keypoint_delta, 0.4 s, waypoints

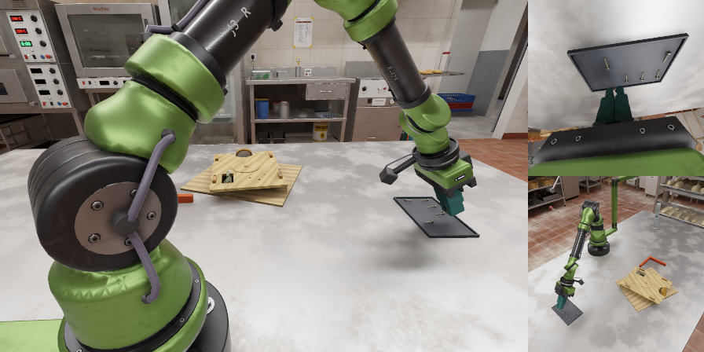R 380 273 425, 52 85 5, -7 -2 100, 6. Camera 314, -1 43 90, 100 1 0

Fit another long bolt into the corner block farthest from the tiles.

R475450545463515552468505542
